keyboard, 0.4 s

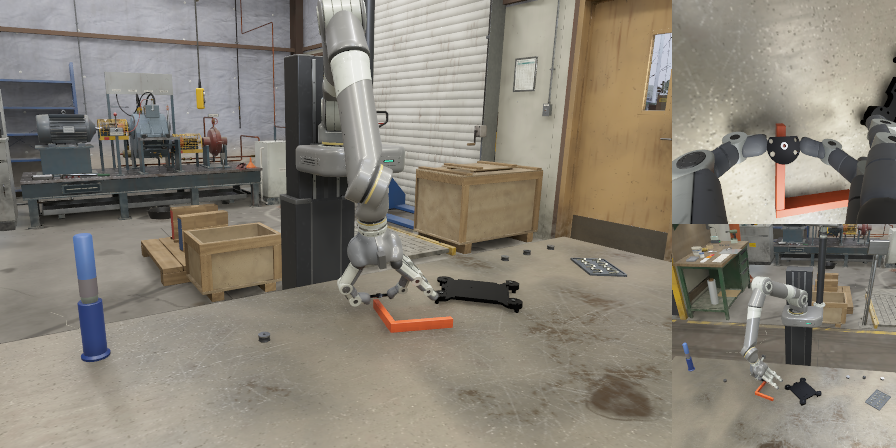R 96 398 1012, 12 95 27, 97 -17 16, 37, tips 0 -31 158, 30 111 168, 0 29 160, -30 113 166. Base. Camera 426, 0 22 98, 100 0 0

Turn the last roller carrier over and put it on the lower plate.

> f4 w2 i20 j4 x15
